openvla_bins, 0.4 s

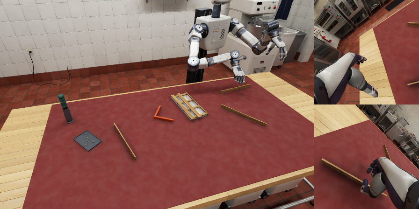R 649 -174 1523, 0 81 59, 34 55 -76, 11, tips 17 29 107, 17 65 108, 7 43 74, -10 40 66, -21 39 60. L 890 -369 1438, 1 80 59, -51 -51 69, 96, tips 15 12 123, 21 -106 124, 4 -106 125, -13 -107 122, -28 -104 102. Base. Camera 833, 0 -81 -59

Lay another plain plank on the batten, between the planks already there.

142 137 144 128 126 127 29 128 128 128 128 128 128 128 128 128 128 128 128 128 128 128 128 128 128 128 128 128 255 128 128 128 128 128 128 128 128 128 128 128 128 128 128 128 128 128 128
